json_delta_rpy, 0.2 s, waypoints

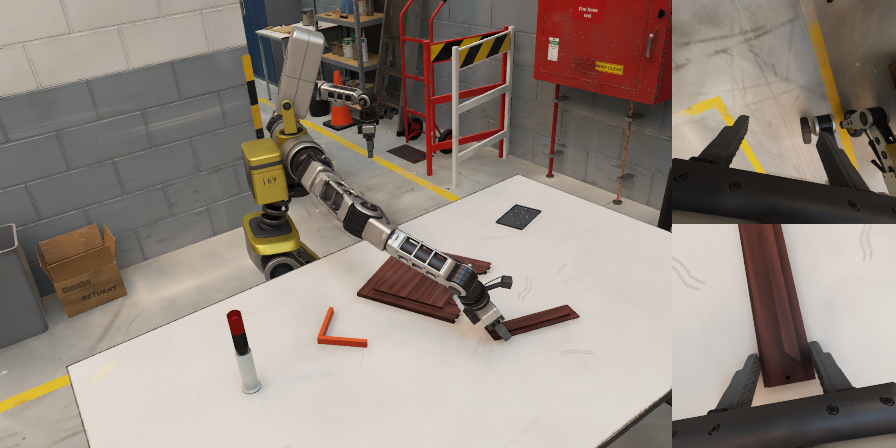R 356 -743 15, 50 -2 -86, -4 -100 0, 57. L 400 271 137, 0 0 -100, -39 -92 0, 79. Base. Camera -282 -1713 982, 21 85 -49, 95 -30 -11

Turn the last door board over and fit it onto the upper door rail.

{"right": {"position": {"x": -0.5, "y": 0.9, "z": 8.0}, "grip": 0.43}, "left": {"position": {"x": 0.5, "y": -5.0, "z": 2.0}, "rotation": {"roll": -1.8, "pitch": 0.3, "yaw": 2.5}, "grip": 0.73}}
